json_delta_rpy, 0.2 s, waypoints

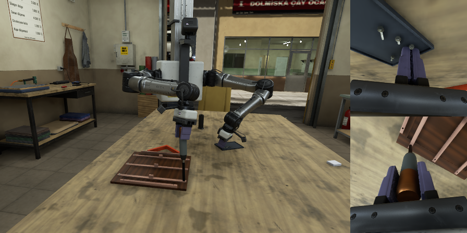R 687 -182 964, 15 -15 -98, -96 -24 -11, 30. L 406 152 781, -24 -19 -95, 62 -79 1, 2. Base. Camera 1402 -413 1235, -93 26 -25, 26 96 2

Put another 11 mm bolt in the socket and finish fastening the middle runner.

{"right": {"position": {"x": -28.2, "y": -9.3, "z": -6.1}, "rotation": {"roll": 2.4, "pitch": -8.6, "yaw": -0.2}, "grip": 0.00}, "left": {"position": {"x": -0.2, "y": -0.8, "z": -0.6}, "rotation": {"roll": 0.0, "pitch": 0.1, "yaw": -0.1}, "grip": 0.00}}
